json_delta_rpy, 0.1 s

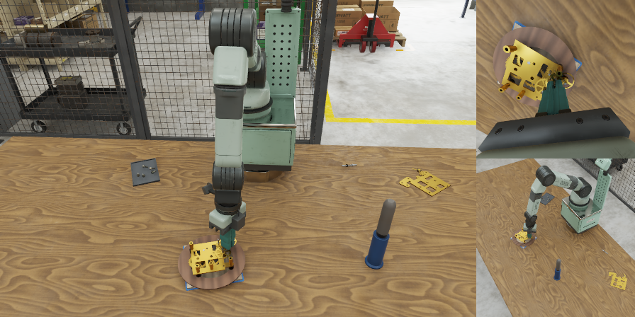R 428 -57 52, 6 -5 -100, -84 55 -7, 4. Camera 1105 63 806, -82 -10 -57, -10 99 -3

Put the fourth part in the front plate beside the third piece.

{"arm": {"position": {"x": 1.5, "y": 0.0, "z": 0.0}, "rotation": {"roll": 0.5, "pitch": 0.6, "yaw": 0.0}, "grip": 0.00}}
